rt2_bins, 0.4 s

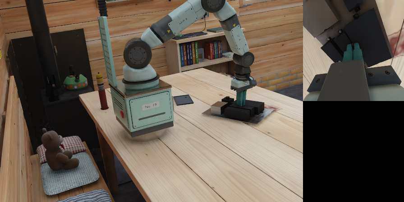R 470 -85 61, -1 11 -99, 99 10 0, 6. Camera -417 -1296 622, 32 89 -33, 92 -37 -11

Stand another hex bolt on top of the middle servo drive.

0 128 128 128 128 128 128 198
